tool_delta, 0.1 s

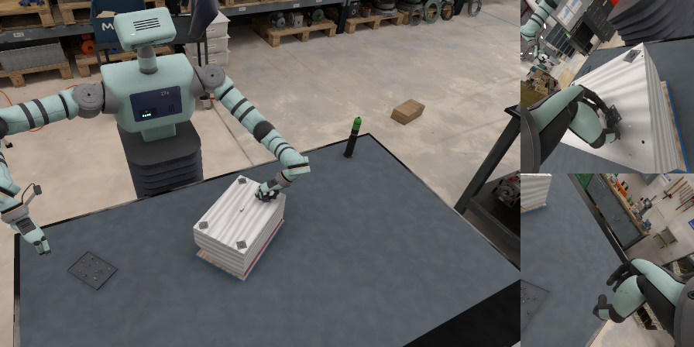R -566 879 581, 0 100 0, 71 0 -70, 12, tips 14 23 91, 14 57 91, 6 37 62. L 75 992 898, 0 100 0, 99 0 17, 5, tips 15 -27 90, 15 -52 91, 6 -38 53. Base. Camera 1151, 4 69 72, 100 -5 0

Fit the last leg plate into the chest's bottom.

R500500500500500500501t500501500i500500500m500500500 L500501495500500500495t501495498i501505498m500500500 B500500500
